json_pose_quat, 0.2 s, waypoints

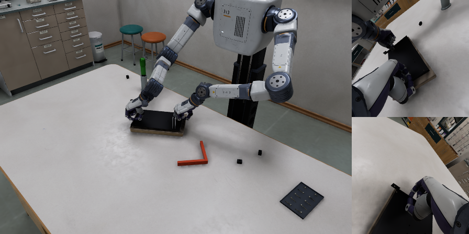R 635 -204 35, 0 0 -100, 56 -83 0, 0, tips 18 39 106, 19 51 108, 7 45 63, -10 43 56, -22 42 51. L 471 -27 35, 0 -1 -100, -56 83 -1, 0, tips 18 -39 106, 20 -51 108, 7 -45 63, -10 -43 56, -22 -42 51. Base. Camera 1295 695 856, -59 -55 -59, -68 73 0
{"right": {"position": [0.635, -0.204, 0.035], "rotation": [0.001, 0.956, 0.294, -0.001], "gripper": 0.000, "thumb": [0.018, 0.039, 0.106], "index": [0.019, 0.051, 0.108], "middle": [0.007, 0.045, 0.063], "ring": [-0.010, 0.043, 0.056], "little": [-0.022, 0.042, 0.051]}, "left": {"position": [0.471, -0.027, 0.035], "rotation": [0.001, 0.294, -0.956, 0.005], "gripper": 0.000, "thumb": [0.018, -0.039, 0.106], "index": [0.020, -0.051, 0.108], "middle": [0.007, -0.045, 0.063], "ring": [-0.010, -0.043, 0.056], "little": [-0.022, -0.042, 0.051]}, "base": [0.000, 0.000, 0.000]}

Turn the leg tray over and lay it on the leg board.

{"right": {"position": [0.636, -0.202, 0.031], "rotation": [0.010, 0.954, 0.299, -0.021], "thumb": [0.020, 0.053, 0.097], "index": [0.022, 0.037, 0.097], "ring": [-0.010, 0.044, 0.056]}, "left": {"position": [0.469, -0.028, 0.033], "rotation": [0.023, 0.302, -0.953, 0.010], "thumb": [0.019, -0.052, 0.099], "index": [0.022, -0.037, 0.096], "ring": [-0.011, -0.043, 0.055], "little": [-0.021, -0.041, 0.051]}, "base": [0.000, -0.001, 0.000]}
